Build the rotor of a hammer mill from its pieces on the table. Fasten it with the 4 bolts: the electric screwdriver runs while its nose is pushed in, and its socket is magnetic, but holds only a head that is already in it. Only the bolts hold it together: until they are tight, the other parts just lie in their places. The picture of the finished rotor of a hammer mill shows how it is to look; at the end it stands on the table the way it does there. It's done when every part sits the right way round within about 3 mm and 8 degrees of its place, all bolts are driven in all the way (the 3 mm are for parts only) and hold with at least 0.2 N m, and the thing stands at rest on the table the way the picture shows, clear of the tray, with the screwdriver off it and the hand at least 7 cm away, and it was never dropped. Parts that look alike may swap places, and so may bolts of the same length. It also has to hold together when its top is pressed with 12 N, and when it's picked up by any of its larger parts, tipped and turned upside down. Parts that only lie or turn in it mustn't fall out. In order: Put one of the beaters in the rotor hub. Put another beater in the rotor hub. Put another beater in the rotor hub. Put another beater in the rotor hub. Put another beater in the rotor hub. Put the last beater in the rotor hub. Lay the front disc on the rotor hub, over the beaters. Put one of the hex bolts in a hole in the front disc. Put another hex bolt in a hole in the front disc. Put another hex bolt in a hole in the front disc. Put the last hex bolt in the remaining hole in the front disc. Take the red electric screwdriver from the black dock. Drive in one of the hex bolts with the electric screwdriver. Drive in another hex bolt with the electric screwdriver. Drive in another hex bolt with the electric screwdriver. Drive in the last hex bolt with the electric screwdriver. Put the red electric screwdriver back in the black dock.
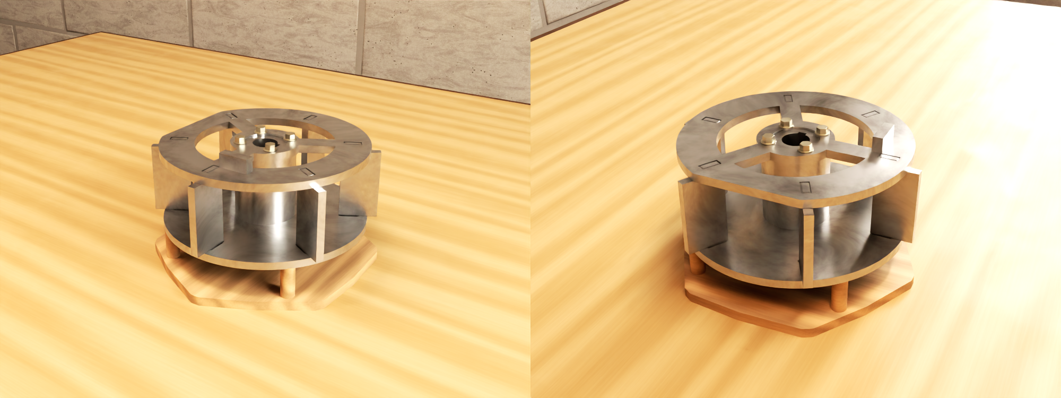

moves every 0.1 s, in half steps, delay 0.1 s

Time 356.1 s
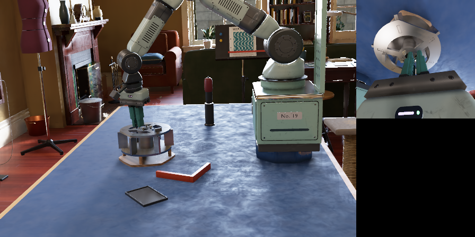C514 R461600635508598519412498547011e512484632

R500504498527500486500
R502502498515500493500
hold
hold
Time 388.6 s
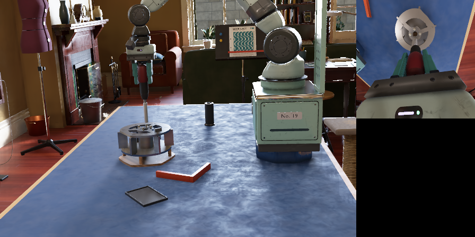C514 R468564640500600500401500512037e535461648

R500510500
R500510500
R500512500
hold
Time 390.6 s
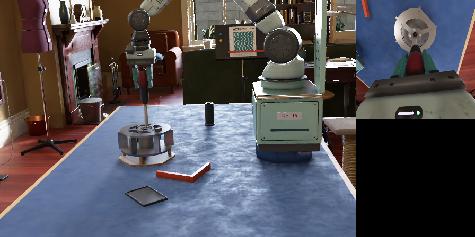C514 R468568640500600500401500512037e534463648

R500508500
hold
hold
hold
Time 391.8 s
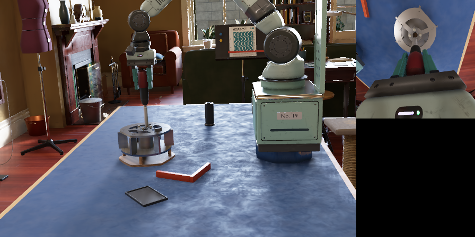C514 R468568640500600500401500512037e534463648

hold
R500508500
hold
hold
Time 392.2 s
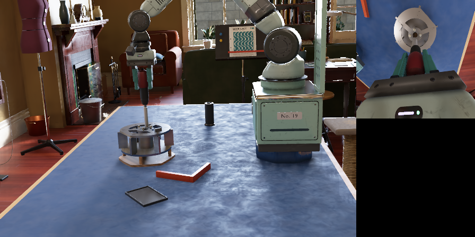C514 R468569640500600500401500512037e533463648

hold
R500508500
hold
hold
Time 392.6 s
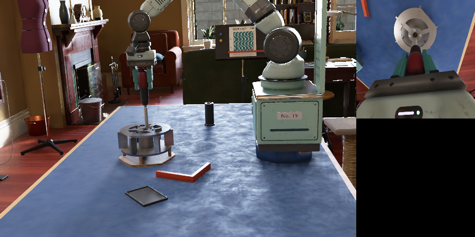C514 R468569640500600500401500512036e533463648

hold
hold
hold
R500508500
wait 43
R502502500
R502494500
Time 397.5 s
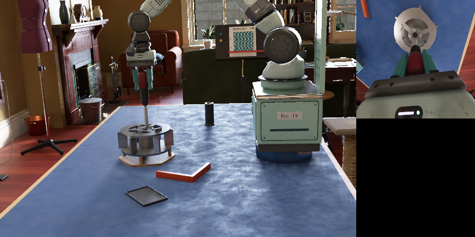C514 R468569640500600501401500512036e533463648

R502484498
R501476496
R497468486
R493470477
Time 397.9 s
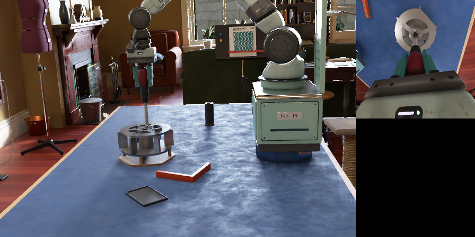C514 R468565639500600500401500512036e535461647

R491478469
R490488465
R491496467
R492502475
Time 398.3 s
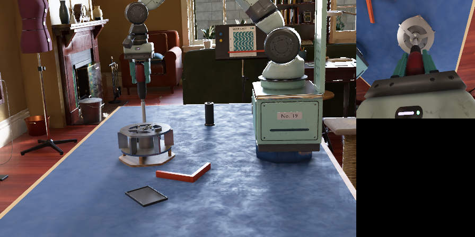C514 R466562632500600500401500512036e535461644

R496506482
R497508488
hold
hold
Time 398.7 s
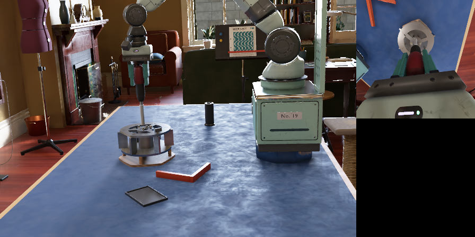C514 R465564630500600500401500512036e533462643

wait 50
R500502500
R500506500
R500510500
R500510500
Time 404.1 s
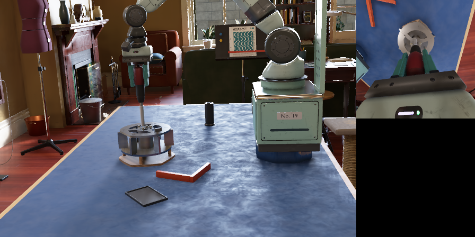C514 R465565630500600500401500512036e533463643

R500508500
R500510500
hold
hold
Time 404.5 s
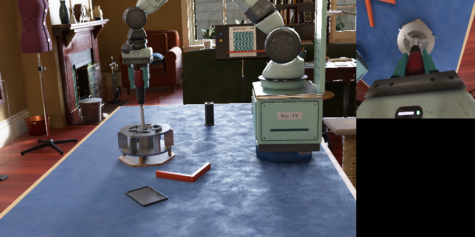C514 R465566630500600501401500512036e532463643

hold
R500508500
hold
R500506500
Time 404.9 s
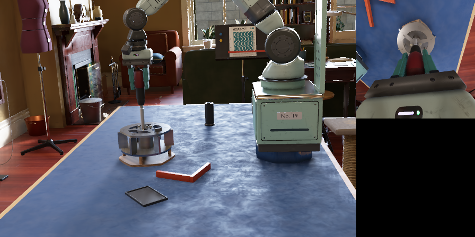C514 R465567629500600501401500512036e532463643

R500506500
R500508500
hold
hold
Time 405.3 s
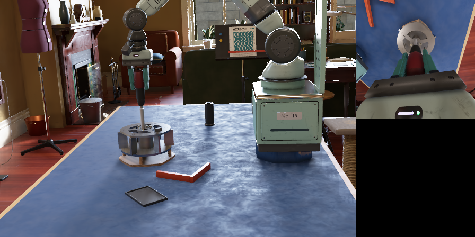C514 R465567629500600501401500512036e532463643

hold
R500508500
hold
hold
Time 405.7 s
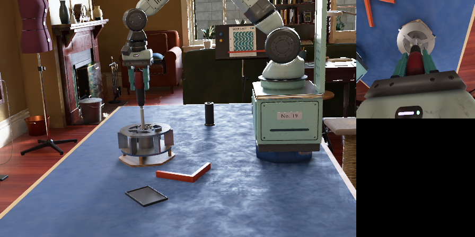C514 R465567629500600501401500512036e531464643

hold
R500508502
hold
hold
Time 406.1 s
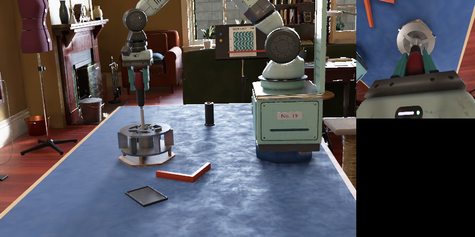C514 R465568630500600500401500512036e531464643

hold
R500508500
hold
hold
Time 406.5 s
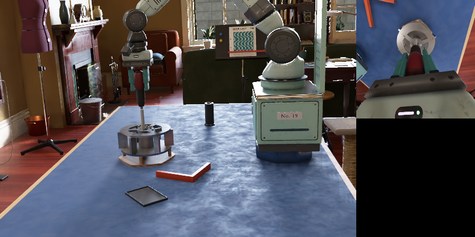C514 R465568630500600500401500512036e531464643

R500508500
hold
hold
hold
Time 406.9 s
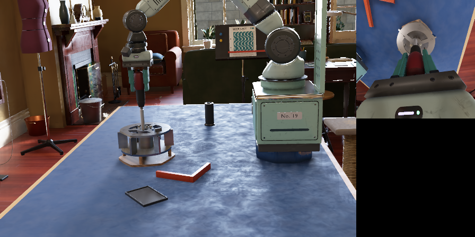C514 R465568629500600501401500512036e531464643

R500508500
hold
hold
R500508500
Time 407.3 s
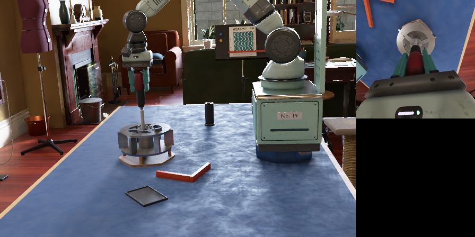C514 R465568629501600501401500512036e531464643

hold
hold
hold
R500508500
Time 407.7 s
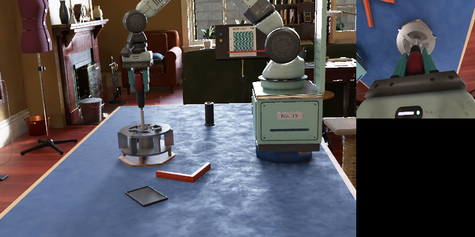C514 R465569629501600501401500512036e531464643

hold
hold
R500508500
hold
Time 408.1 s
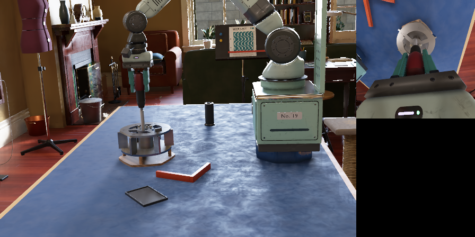C514 R465569629500600501401500511037e531464643

hold
hold
hold
hold
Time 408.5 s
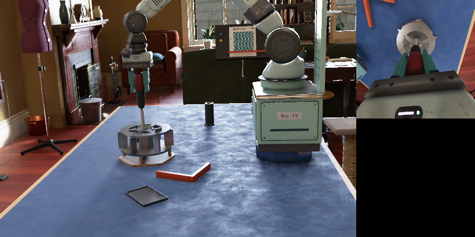C514 R465569629500600501401500512037e531464643

R500508500
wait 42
R500502500
R500494502
R499482504
R495474507
R489466517
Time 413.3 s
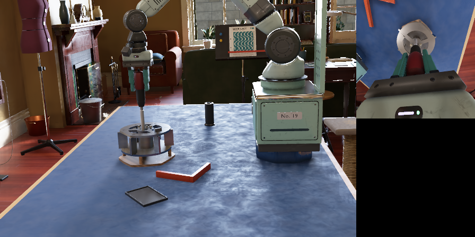C514 R465567630500600500401500512037e532463644

R485472524
R484484528
R487498525
R492504518
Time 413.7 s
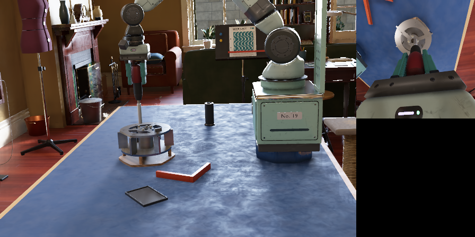C514 R462563635500600500401500512037e532464645

R496506509
hold
hold
hold
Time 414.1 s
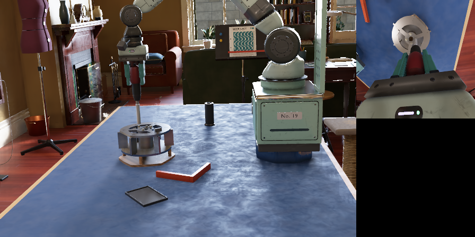C514 R461564636500600500401500512037e531464646

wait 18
R500502500
R500508500
R500512500
R500510500
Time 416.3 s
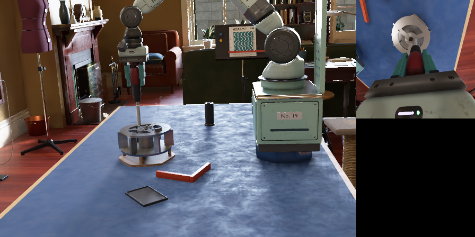C514 R461565636500600500401500512037e531465646

R500510500
hold
hold
R500506502
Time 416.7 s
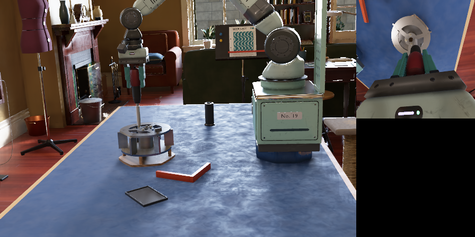C514 R461566636500600500401500512037e530465646

R500508502
R500508502
R500504502
R500506502
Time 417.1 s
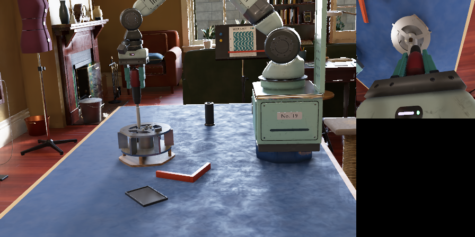C514 R461567636500600500401500512037e530465646

R500508502
hold
hold
R500508500
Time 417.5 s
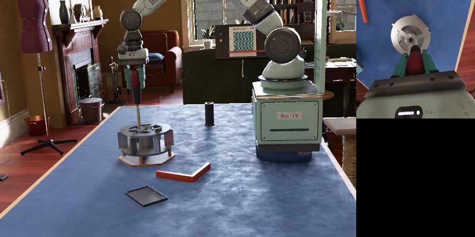C514 R461567636500600500401500512037e530465646

hold
hold
hold
R502508502
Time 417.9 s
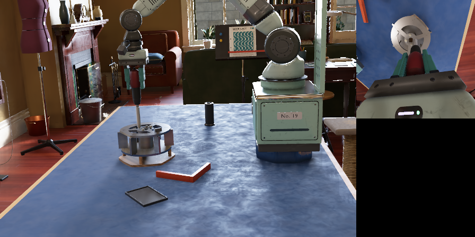C514 R461567636500600500401500512037e529466646

hold
R500508502
hold
R500508502
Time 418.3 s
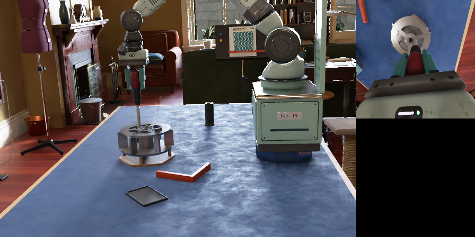C514 R461568636500600500401500512037e529466646

hold
hold
R500508502
hold
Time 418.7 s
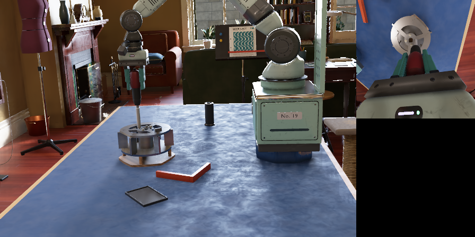C514 R461568636500600500401500512037e529466646

hold
R500508502
hold
hold
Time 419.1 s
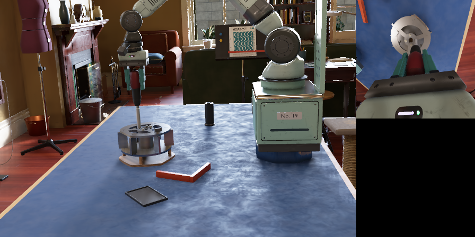C514 R461568636500600500401500512037e529466646

R500508502
hold
R500508502
hold
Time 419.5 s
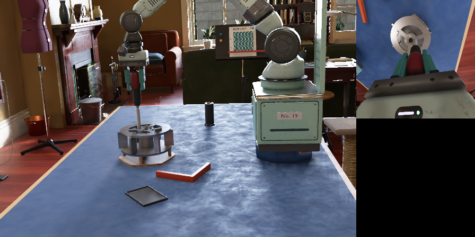C514 R461568636500600500401500512037e529466646

R500508502
hold
R500508502
hold
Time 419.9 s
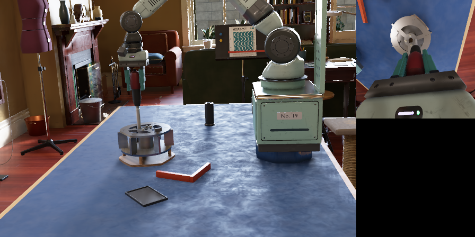C514 R461569636500600500401500512037e529466646

R500508502
hold
R500508502
hold
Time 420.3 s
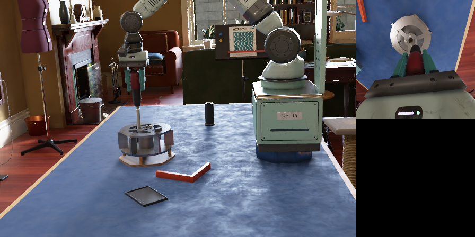C514 R461569636500600500401500512037e529466646

hold
hold
hold
R500508502
hold
hold
R500510502
hold
R500508502
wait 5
Re492494375
hold
R502502500
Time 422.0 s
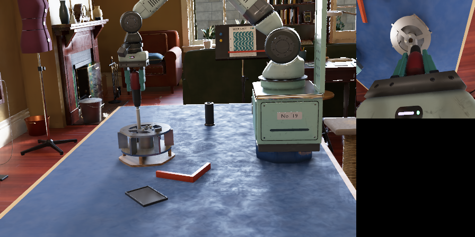C514 R461569636500600499401500512036e529465635

R500496500
R500486502
R502474502
R512466499
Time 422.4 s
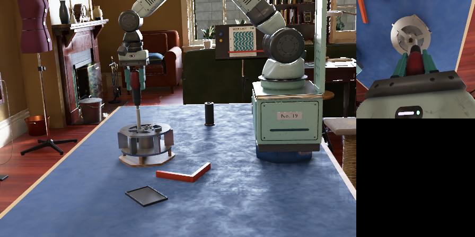C514 R461567636500600500401500512037e530464630

R523470493
R533480493
R538490494
R534496494
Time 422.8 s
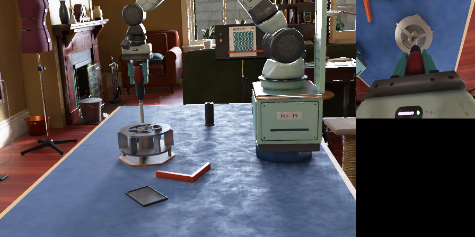C514 R466562635500600500401500512037e536460630

R527500494
R520504496
R511504495
R505504497
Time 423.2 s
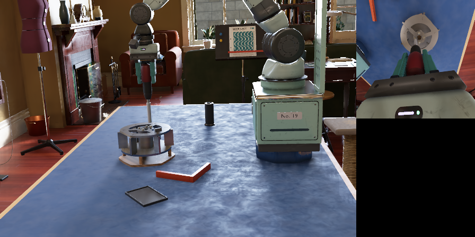C514 R472563634500600500401500512037e539458629

hold
hold
hold
hold
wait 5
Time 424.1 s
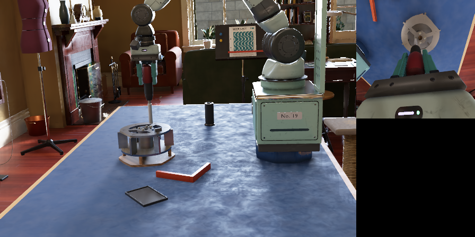C514 R472564634500600500401500512037e539458629

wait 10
R500502498
R500508498
R500510498
R500510500
R498510500
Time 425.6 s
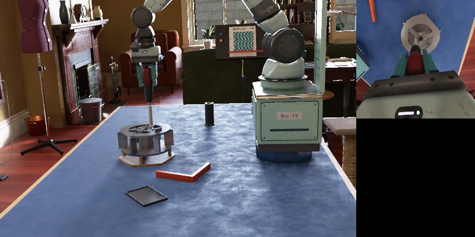C514 R472565634500600500401500512037e538459629

R500512500
hold
hold
hold
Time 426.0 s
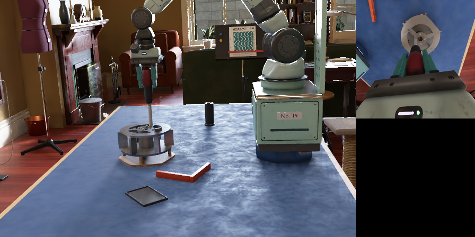C514 R472566634500600500401500512036e537459629

hold
R500506500
hold
R500506502
